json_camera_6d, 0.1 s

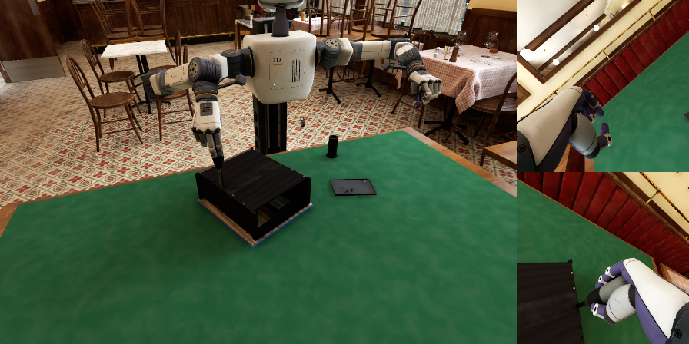R -116 -62 866, 8 83 55, 4 55 -83, 26, tips 15 22 124, 23 61 125, 7 64 125, -10 43 56, -22 42 51. L 574 -228 1060, 5 100 6, -1 -6 100, 5, tips 18 -32 106, 18 -62 108, 6 -44 74, -10 -40 66, -22 -39 59. Base. Camera 1441, -4 -83 -55
{"right": {"position": [-0.116, -0.062, 0.866], "rotation": [0.996, -0.088, -0.011, 0.040, 0.553, -0.832], "gripper": 0.026, "thumb": [0.015, 0.022, 0.124], "index": [0.023, 0.061, 0.125], "middle": [0.007, 0.064, 0.125], "ring": [-0.010, 0.043, 0.056], "little": [-0.022, 0.042, 0.051]}, "left": {"position": [0.574, -0.228, 1.060], "rotation": [-0.999, 0.054, -0.004, -0.007, -0.062, 0.998], "gripper": 0.005, "thumb": [0.018, -0.032, 0.106], "index": [0.018, -0.062, 0.108], "middle": [0.006, -0.044, 0.074], "ring": [-0.010, -0.040, 0.066], "little": [-0.022, -0.039, 0.059]}, "base": [0.000, 0.000, 0.000]}

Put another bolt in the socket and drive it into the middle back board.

{"right": {"position": [-0.116, -0.060, 0.867], "rotation": [0.996, -0.089, -0.012, 0.039, 0.554, -0.832], "gripper": 0.011, "thumb": [0.018, 0.054, 0.113], "index": [0.020, 0.045, 0.119], "middle": [0.006, 0.049, 0.119], "ring": [-0.010, 0.042, 0.056], "little": [-0.021, 0.042, 0.050]}, "left": {"position": [0.574, -0.228, 1.060], "rotation": [-0.999, 0.054, -0.004, -0.007, -0.061, 0.998], "gripper": 0.005, "thumb": [0.018, -0.033, 0.106], "index": [0.018, -0.061, 0.108], "middle": [0.006, -0.044, 0.074], "ring": [-0.010, -0.040, 0.066], "little": [-0.021, -0.039, 0.059]}, "base": [0.000, 0.000, 0.000]}
